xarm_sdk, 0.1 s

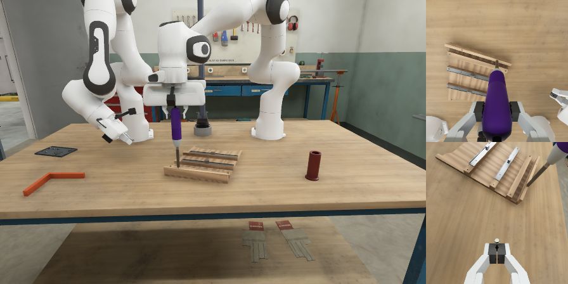R 431 -280 873, 4 71 -71, 97 15 21, 2. L 518 -88 993, 0 0 -100, 0 -100 0, 34. Camera 1343 5 1186, -94 4 -33, 4 100 0
right.set_servo_cartesian([430.8, -280.5, 873.2, 163.4, -42.4, 110.4])
right.set_gripper_position(17)
left.set_servo_cartesian([518.3, -87.9, 992.6, 179.9, 0.0, -0.1])
left.set_gripper_position(357)

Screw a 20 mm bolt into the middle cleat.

right.set_servo_cartesian([439.0, -228.7, 875.2, 167.2, -49.6, 104.1])
right.set_gripper_position(0)
left.set_servo_cartesian([517.9, -87.2, 988.7, 179.9, -0.1, -0.1])
left.set_gripper_position(1)
